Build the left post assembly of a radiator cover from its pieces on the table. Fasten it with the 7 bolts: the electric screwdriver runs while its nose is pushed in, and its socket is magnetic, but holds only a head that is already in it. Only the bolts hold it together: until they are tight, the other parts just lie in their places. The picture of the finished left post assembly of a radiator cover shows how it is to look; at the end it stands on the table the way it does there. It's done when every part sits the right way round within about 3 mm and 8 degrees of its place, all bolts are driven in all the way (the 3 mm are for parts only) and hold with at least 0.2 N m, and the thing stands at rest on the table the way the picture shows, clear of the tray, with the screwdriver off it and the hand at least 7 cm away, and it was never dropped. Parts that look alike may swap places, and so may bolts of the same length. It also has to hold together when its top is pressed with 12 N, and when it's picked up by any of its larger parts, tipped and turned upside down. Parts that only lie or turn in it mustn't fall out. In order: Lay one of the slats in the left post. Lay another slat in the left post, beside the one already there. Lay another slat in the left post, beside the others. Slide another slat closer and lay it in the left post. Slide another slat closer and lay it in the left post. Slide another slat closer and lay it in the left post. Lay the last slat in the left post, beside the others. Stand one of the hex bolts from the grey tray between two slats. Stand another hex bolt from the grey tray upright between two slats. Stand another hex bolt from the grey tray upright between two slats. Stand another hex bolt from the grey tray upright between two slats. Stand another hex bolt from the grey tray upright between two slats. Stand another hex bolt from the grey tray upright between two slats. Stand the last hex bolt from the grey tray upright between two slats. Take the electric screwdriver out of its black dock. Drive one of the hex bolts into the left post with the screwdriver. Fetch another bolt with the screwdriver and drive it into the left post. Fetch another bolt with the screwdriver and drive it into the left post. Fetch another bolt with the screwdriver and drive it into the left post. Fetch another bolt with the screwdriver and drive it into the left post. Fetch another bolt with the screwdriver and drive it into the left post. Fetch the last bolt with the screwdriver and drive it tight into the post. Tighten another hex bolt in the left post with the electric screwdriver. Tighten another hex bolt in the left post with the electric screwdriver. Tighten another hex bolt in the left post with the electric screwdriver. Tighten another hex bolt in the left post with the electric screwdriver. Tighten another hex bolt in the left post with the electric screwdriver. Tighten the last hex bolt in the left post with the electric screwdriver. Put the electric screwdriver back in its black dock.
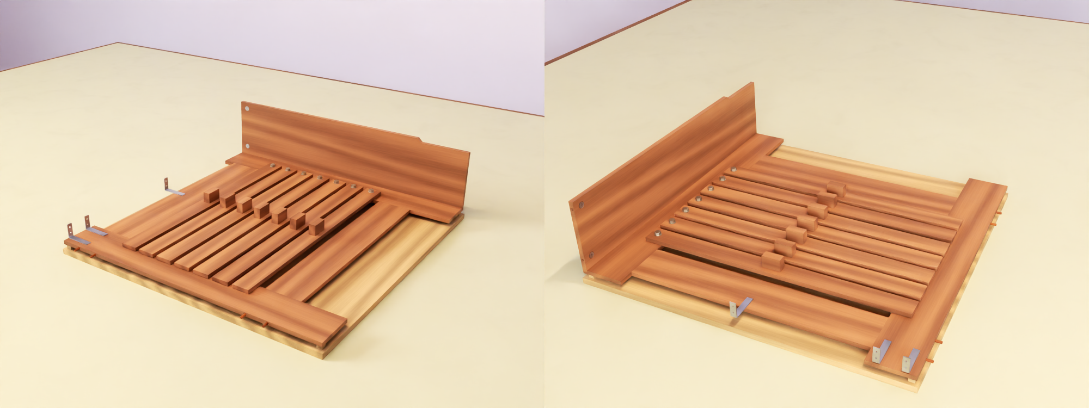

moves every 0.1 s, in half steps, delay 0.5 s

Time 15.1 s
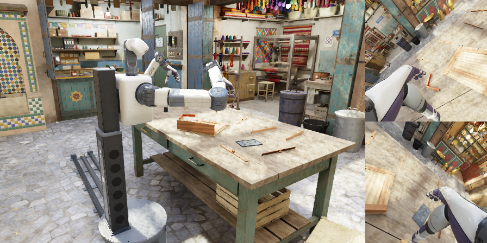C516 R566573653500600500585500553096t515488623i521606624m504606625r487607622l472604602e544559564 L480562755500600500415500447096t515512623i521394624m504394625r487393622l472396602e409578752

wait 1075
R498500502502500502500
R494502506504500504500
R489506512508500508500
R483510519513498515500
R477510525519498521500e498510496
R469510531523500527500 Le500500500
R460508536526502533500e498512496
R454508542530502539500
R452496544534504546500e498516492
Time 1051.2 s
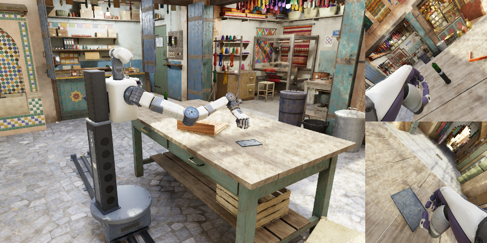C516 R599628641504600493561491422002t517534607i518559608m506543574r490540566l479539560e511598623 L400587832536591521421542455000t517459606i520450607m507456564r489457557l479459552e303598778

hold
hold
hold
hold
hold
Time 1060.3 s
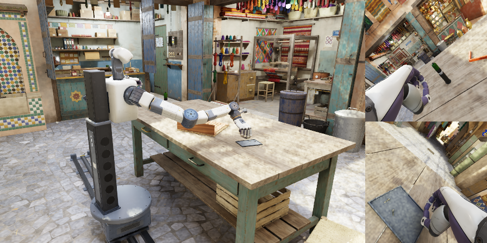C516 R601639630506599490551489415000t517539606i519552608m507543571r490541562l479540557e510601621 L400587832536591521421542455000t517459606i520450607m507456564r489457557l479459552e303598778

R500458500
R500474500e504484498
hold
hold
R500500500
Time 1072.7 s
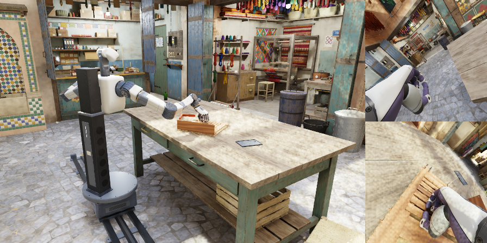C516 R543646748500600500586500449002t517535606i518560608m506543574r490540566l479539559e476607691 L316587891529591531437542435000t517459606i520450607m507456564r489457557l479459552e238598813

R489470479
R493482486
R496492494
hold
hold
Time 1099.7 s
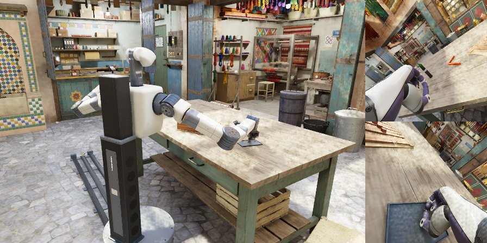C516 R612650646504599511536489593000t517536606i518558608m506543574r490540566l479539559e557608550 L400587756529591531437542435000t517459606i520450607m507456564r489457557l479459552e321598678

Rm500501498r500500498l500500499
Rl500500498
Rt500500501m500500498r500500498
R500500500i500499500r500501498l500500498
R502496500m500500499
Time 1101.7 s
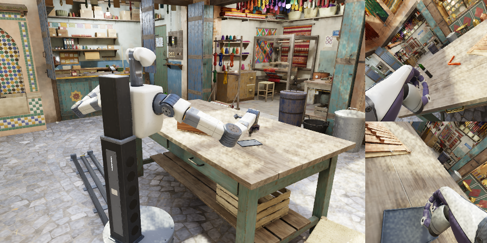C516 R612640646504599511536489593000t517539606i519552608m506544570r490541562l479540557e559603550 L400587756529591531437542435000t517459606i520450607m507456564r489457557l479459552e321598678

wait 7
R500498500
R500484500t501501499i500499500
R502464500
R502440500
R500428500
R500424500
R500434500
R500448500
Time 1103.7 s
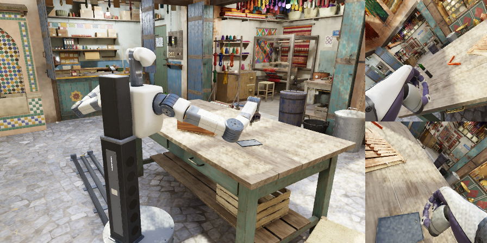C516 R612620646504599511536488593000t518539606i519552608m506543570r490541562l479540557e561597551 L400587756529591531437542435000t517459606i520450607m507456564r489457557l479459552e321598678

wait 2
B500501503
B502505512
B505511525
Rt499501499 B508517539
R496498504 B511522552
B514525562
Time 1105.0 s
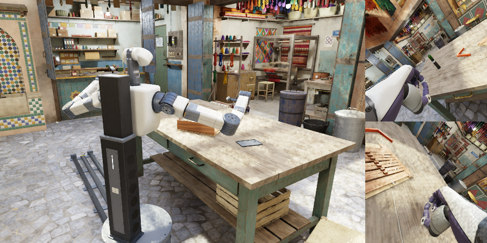C516 R599617678502599511523489597000t517539605i519552608m506543570r490541562l479540557e562596573 L373587758525591534446542427000t517459606i520450607m507456564r489457557l479459552e308598671

B519519559
R502500498502500500500 B517515550
R500498498 B514511538
B509506524
hold
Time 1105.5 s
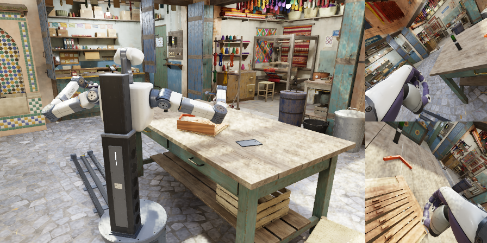C516 R561616738500599511496489599000t517539606i519552608m506543570r490541562l479540557e554596627 L323587755515591540468542415000t517459606i520450607m507456564r489457557l479459552e284598653

hold
hold
R500500500
hold
hold
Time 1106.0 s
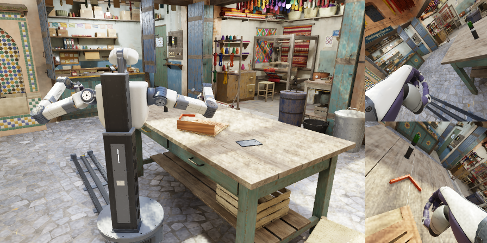C516 R536616767498599511481489598000t517539606i519552608m506543570r490541562l479540557e544596659 L298588748509591541481542411000t517459606i520450607m507456564r489457557l479459552e273598640

hold
hold
hold
hold
hold
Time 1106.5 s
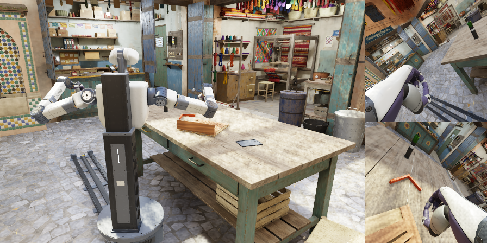C516 R537616766498599511482488598000t517539606i519552608m506543570r490541562l479540557e544596659 L299587748509591541480542411000t517459606i520450607m507456564r489457557l479459552e273598640

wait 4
R500502498500498500500
R502504496500494500500t501501500
R506508494498486498500
R509514488496478498500
R509518484496470498500
R511520483496466498500
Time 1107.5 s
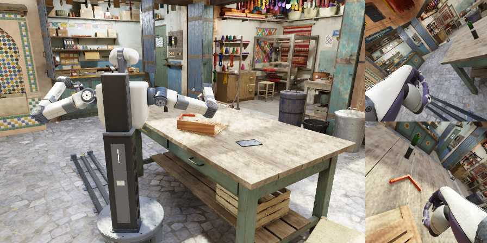C516 R537616766498599512482488598000t517539606i519552608m506543570r490541562l479540557e544596659 L299587748509591541480542411000t517459606i520450607m507456564r489457557l479459552e273598640

R511522483496464498500
R511522483496464498500
R511522481496464498500
R513522481494464498500
R511522481494464496500
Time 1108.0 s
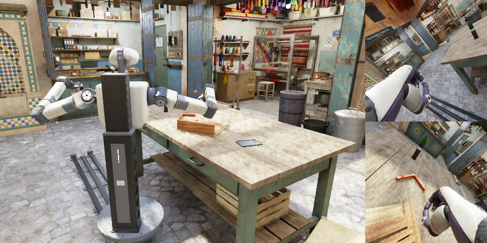C516 R539619763498600509467490594000t518539606i519552608m506543570r490541562l479540557e544596659 L299587748509591541480542411000t517459606i520450607m507456564r489457557l479459552e273598640

R511522483496462496500
R511524483496464498500
R511528483496466498500
R509534484496470498500
R507544488496478498500
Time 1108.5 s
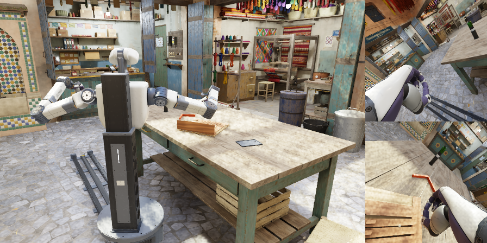C516 R542625758498600505439495579000t518539606i519552608m506543570r490541562l479540557e543598662 L299587748509591541481542411000t517459606i520450607m507456564r489457557l479459552e273598640

R504548494496486498500
R502540498
R500526500
L500500500
hold
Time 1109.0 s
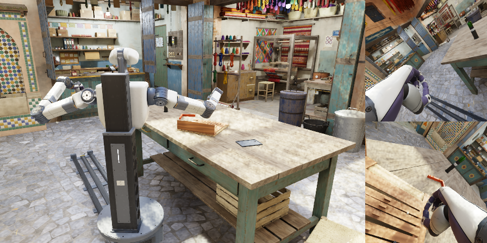C516 R545632753499600501417498556000t518539606i519552608m506543570r490541562l479540557e541599668 L299587748509591541481542411000t517459606i520450607m507456564r489457557l479459552e273598640

R500500500t500502499
hold
hold
hold
Rt500501499
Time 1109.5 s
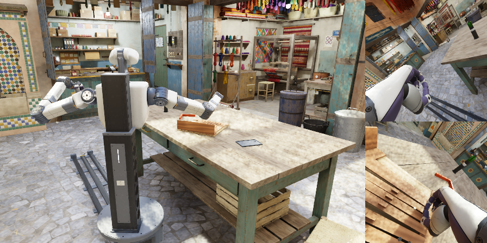C516 R545640753500600500414500551000t518539606i519552608m506543570r490541562l479540557e539601669 L299587748509591541480542411000t517459606i520450607m507456564r489457557l479459552e273598640

hold
hold
hold
hold
hold
hold
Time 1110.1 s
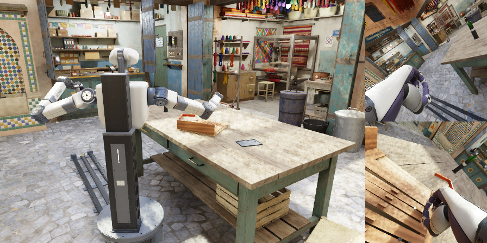C516 R545640753500600500414500551000t518539606i519552608m506543570r490541562l479540557e539601669 L299587748509591541480542411000t517459606i520450607m507456564r489457557l479459552e273598640

hold
hold
Rt500502499
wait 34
R498508496
R494516492
R494520492
R496518496
R498516500
R500512500
R500508500
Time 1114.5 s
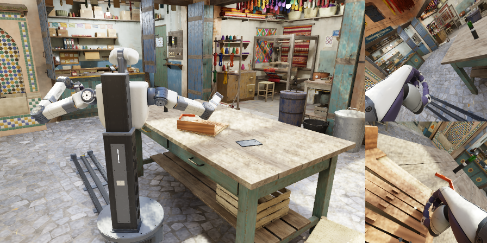C516 R545641752500600500414500551000t518539606i519552608m506543570r490541562l479540557e539601669 L299587748509591541481542411000t517459606i520450607m507456564r489457557l479459552e273598640

R500506500
hold
hold
hold
hold
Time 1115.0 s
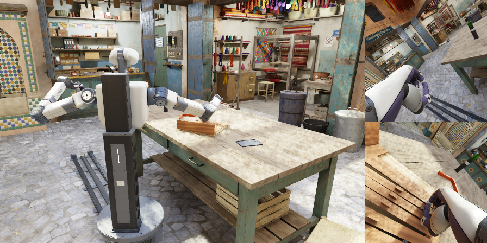C516 R544645751500600500414500551000t518539606i519552608m506543570r490541562l479540557e539603667 L299587748509591541481542411000t517459606i520450607m507456564r489457557l479459552e273598640

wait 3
Rt500501500i500499500
Rt500499500i500499500
Rt500498500i500502500
Rt500495500i499505500
Rt500497500i499507500m500500501r500500501l500500501
Rm500500503r500499502l500500502
Rm500500503r500499503l500500502
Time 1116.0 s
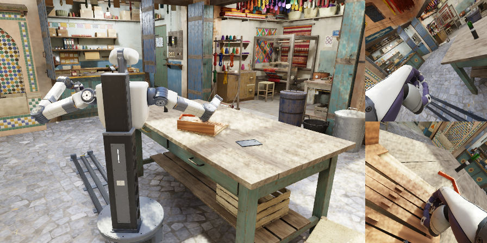C516 R544646751500600500414500551000t518539606i519552608m506543570r490541562l479540557e539603667 L299587748509591541480542411000t517459606i520450607m507456564r489457557l479459552e273598640

Rl500500502
Rm500500501
Rm500500501r500500501
R500498500
R500494500
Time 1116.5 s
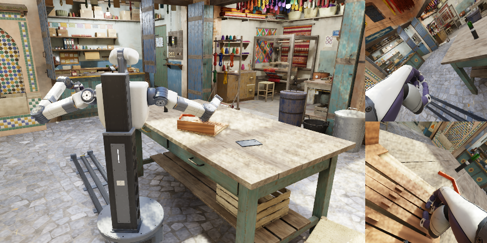C516 R544646751500600500414500551001t518535606i518559608m506543572r490541564l479539558e539603667 L299587748509591541481542411000t517459606i520450607m507456564r489457557l479459552e273598640

R502486502
R502478502
R506470506
R507462514
R511462519
R511468521
R509478516
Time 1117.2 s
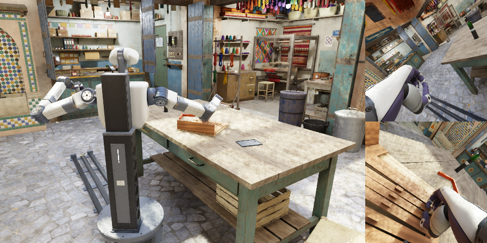C516 R544645751500600500414500551001t518535606i518559608m506543574r490540566l479539559e539603667 L299587748509591541480542411000t517459606i520450607m507456564r489457557l479459552e273598640

hold
hold
hold
hold
hold
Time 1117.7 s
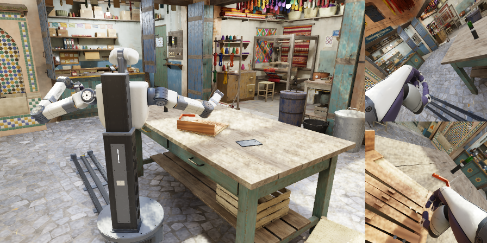C516 R547636755500600500414500551001t518535606i518559608m506543574r490540566l479539559e538599673 L299587748509591541481542411000t517459606i520450607m507456564r489457557l479459552e273598640

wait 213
R500494500
R500480500
R502460500
R502444500
R500440500
R500444500
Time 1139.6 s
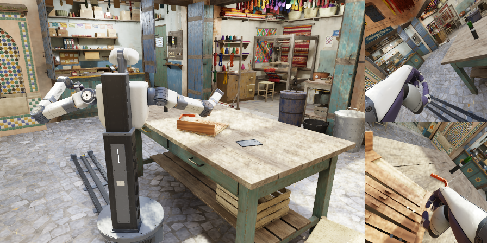C516 R547635756500600500414500551001t518535606i518559608m506543574r490540566l479539559e538598674 L299587748509591541481542411000t517459606i520450607m507456564r489457557l479459552e273598640

R500456500
R500466500
R500480500
R500490500
hold
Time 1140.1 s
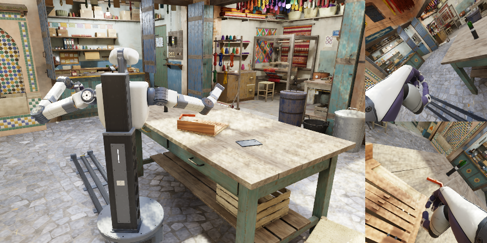C516 R547623756500600500414500551001t518535606i518559608m506543574r490540566l479539559e538595676 L299587748509591541481542411000t517459606i520450607m507456564r489457557l479459552e273598640

hold
hold
hold
hold
B500500498
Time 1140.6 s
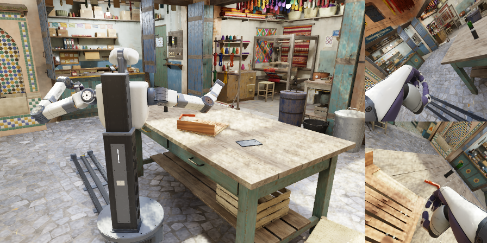C516 R547616756500600500414500551001t518535606i518559608m506543574r490540566l479539559e539592677 L299587748509591541480542411000t517459606i520450607m507456564r489457557l479459552e273598640

B499500489
R500500498 B498499476
R500500498 B497498462
B496498449
B496497440
B496496432
B496496428
B495495426
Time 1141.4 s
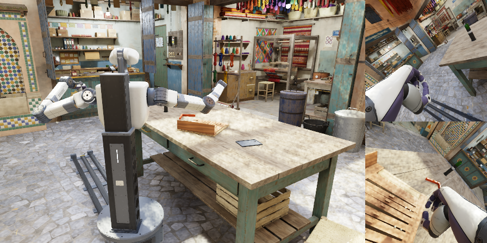C516 R553616749500600500417500555001t518535606i518559608m506543574r490540566l479539559e540592672 L305587753511591541476542412000t517459606i520450607m507456564r489457557l479459552e274598644

B496495427
B497495433
B497496440
B497497450
B499497462
